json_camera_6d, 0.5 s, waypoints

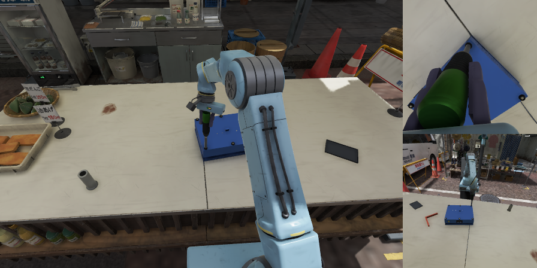R 5 -51 779, -12 88 46, -92 -27 27, 30. Base. Camera 774, 0 -70 -72
{"arm": {"position": [0.005, -0.051, 0.779], "rotation": [-0.366, 0.391, -0.844, -0.923, -0.271, 0.274], "gripper": 0.030}, "base": [0.000, 0.000, 0.000]}

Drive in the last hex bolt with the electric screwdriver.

{"arm": {"position": [0.005, -0.047, 0.784], "rotation": [-0.365, 0.394, -0.844, -0.923, -0.274, 0.271], "gripper": 0.000}, "base": [0.000, 0.000, 0.000]}
